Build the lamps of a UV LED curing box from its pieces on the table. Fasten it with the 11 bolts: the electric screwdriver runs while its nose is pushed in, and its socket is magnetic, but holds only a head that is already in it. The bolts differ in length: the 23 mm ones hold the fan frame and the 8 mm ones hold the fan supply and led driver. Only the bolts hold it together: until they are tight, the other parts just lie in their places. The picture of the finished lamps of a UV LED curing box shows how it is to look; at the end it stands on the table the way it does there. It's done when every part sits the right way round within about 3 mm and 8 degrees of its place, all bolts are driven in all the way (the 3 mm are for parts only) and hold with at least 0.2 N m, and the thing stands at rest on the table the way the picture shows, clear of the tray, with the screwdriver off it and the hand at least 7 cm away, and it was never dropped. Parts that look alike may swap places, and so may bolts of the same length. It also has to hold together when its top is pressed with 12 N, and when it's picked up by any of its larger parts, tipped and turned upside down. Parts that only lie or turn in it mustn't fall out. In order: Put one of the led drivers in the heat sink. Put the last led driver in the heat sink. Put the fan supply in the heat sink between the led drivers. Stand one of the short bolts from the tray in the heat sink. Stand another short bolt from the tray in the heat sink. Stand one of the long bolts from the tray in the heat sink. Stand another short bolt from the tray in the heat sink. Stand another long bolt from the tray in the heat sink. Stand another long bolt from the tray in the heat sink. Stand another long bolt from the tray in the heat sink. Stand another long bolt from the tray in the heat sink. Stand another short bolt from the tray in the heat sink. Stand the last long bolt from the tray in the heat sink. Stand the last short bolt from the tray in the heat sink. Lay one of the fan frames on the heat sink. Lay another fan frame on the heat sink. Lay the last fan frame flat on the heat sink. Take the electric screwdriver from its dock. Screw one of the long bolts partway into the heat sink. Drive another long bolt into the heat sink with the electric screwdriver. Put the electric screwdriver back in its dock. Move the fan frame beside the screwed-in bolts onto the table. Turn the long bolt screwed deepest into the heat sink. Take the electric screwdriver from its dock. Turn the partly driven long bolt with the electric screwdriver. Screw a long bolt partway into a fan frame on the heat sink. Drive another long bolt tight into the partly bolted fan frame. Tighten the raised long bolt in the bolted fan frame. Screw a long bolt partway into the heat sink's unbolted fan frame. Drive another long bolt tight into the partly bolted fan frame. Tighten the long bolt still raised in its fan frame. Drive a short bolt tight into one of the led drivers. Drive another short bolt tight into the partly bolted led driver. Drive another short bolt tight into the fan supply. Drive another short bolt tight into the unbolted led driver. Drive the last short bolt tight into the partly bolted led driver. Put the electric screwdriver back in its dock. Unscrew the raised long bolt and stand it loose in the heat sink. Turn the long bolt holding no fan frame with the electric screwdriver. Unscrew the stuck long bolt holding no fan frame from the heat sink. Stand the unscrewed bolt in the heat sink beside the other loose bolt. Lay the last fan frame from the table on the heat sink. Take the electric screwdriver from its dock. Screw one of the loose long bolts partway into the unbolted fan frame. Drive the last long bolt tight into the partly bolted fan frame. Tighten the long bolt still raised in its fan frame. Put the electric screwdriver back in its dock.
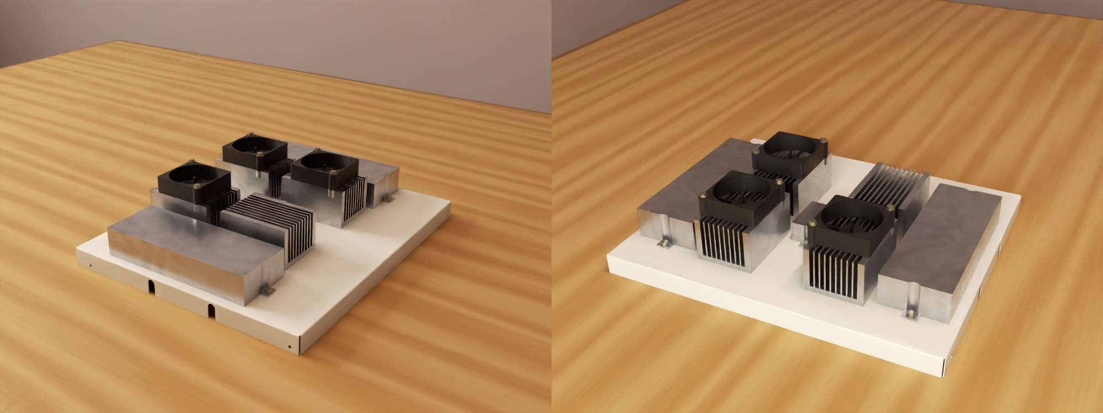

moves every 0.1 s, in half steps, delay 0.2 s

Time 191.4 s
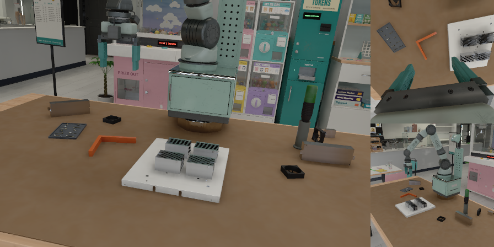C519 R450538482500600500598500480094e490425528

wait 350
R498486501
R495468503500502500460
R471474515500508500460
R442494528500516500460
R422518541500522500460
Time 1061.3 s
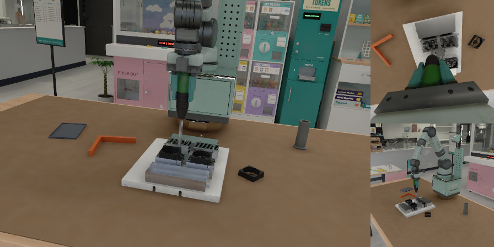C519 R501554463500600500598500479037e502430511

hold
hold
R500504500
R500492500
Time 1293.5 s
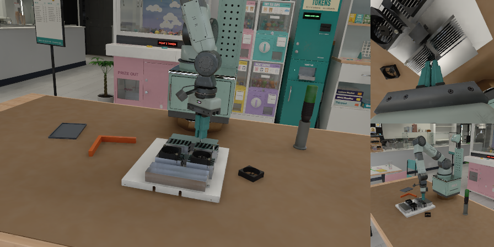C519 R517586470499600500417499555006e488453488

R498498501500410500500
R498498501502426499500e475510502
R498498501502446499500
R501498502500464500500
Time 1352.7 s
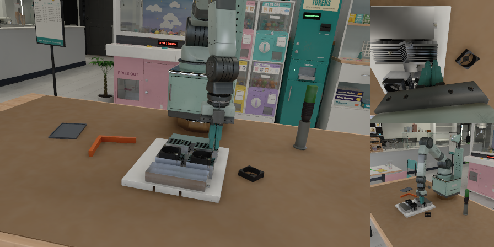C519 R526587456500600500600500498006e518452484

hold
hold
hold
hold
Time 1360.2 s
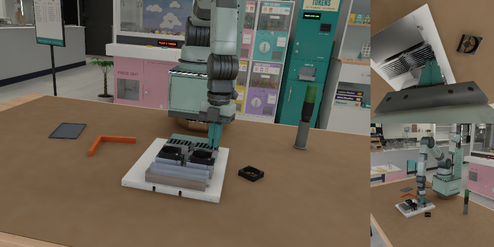C519 R526586457500600500591500458005e521451485

R500500500500480500500
R500500500500480500500
R500500500500480500500
R500500500500480500500
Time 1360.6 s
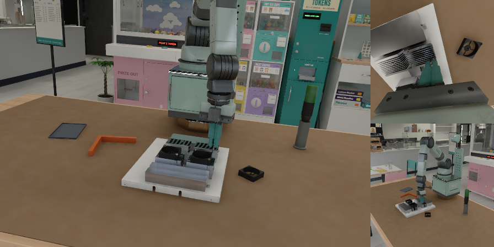C519 R526586457500600500595500470005e520451485

R500502500500480500500
R500500500500480500500
R500500500500482500500
R500500500500486500500
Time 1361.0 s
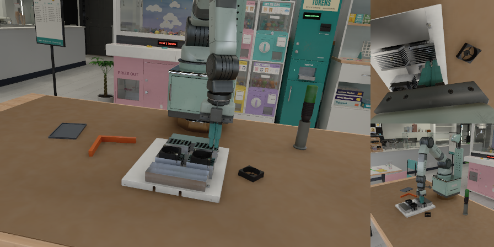C519 R526586457500600500599500484005e519451484

R500500500500492500500
hold
hold
hold
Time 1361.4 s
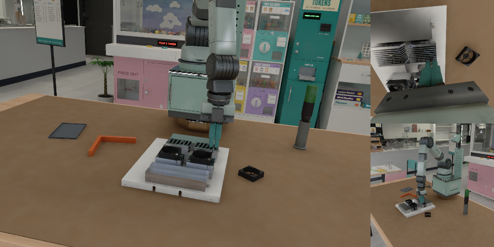C519 R526586456500600500600500491005e518451484

hold
hold
hold
hold
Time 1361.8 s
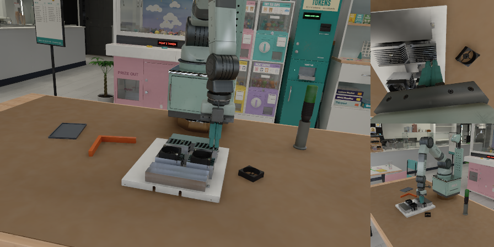C519 R526586456500600500600500491005e518451484

hold
hold
R500500500500494500500
R500500500500486500500
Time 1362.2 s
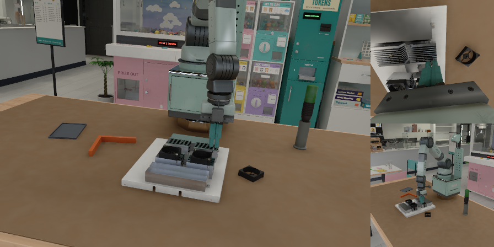C519 R526586456500600500600500491005e518451484

R500500500500482500500
R500500500500482500500
R500500500500480500500
R500500500500480500500
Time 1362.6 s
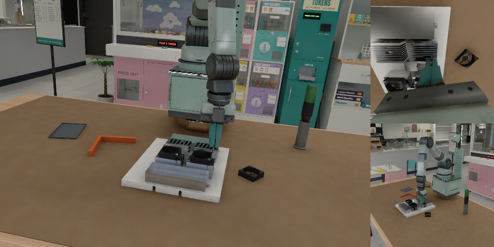C519 R526586456500600500600500502005e518451484

R500500500500480500500
R500500500500482500500
R500500500500482500500
R501500502500482500500
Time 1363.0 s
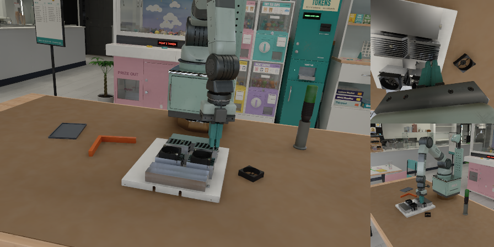C519 R526586456500600500599500516005e516451484

R501500502500486500500
hold
hold
hold
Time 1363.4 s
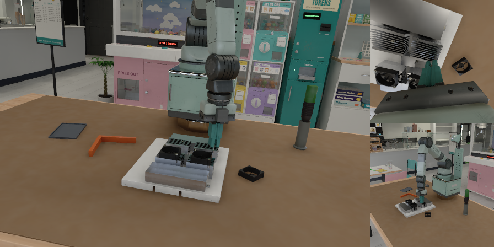C519 R526586457500600500597500525005e516451484

hold
hold
hold
hold
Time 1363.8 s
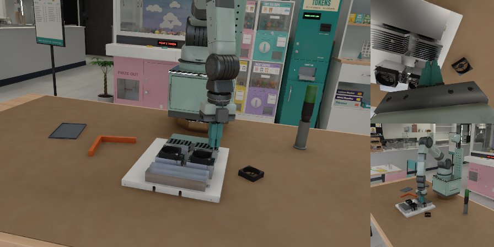C519 R526586457500600500597500525005e516451484

hold
hold
R501500502502494499500
R500500500502486499500e486502497
